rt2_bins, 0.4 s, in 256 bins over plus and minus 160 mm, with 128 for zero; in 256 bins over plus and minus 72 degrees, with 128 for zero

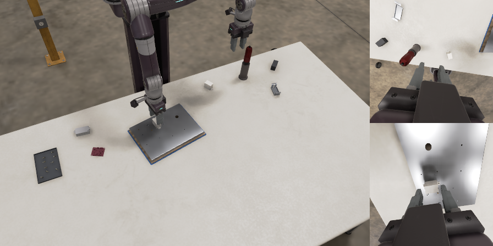R 493 -195 74, 0 1 -100, 99 16 0, 48. L 393 250 247, 0 0 -100, -1 -100 0, 36. Base. Camera 1346 -468 1193, -55 27 -79, 42 91 2

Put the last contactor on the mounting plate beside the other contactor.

0 128 127 132 128 128 128 125 128 128 132 128 128 128 156 128 128 128
